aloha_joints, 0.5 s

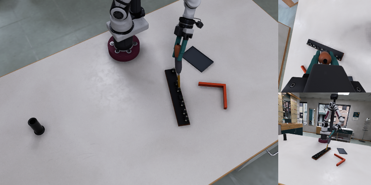R joints -50 16 125 -63 66 160, 293 126 177, 37 -46 -81, -90 2 -43, 32. Camera 888 -409 1184, -44 25 -86, 50 86 -1
[-0.873, 0.280, 2.175, -1.094, 1.149, 2.794, 0.40]

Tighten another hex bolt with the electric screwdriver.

[-0.877, 0.242, 2.159, -1.082, 1.201, 2.735, 0.00]
